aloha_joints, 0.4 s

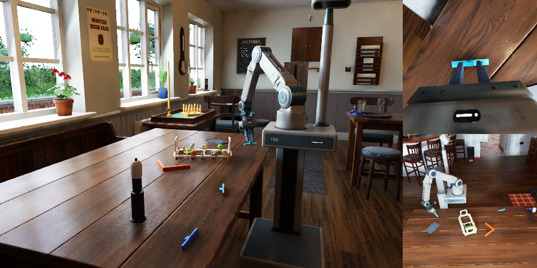R joints 140 48 3 112 -3 40 2, -223 -261 31, 26 23 -94, 68 -73 0, 28. Torso joints 539. Base. Camera 1695 92 444, -92 -33 -19, -34 94 0
[2.441, 0.834, 0.052, 1.961, -0.060, 0.702, 0.042, 0.26, 0.539, 0.000, 0.000, 0.000]

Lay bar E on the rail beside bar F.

[2.439, 0.852, 0.050, 1.957, -0.059, 0.686, 0.041, 0.26, 0.539, 0.000, 0.000, 0.000]
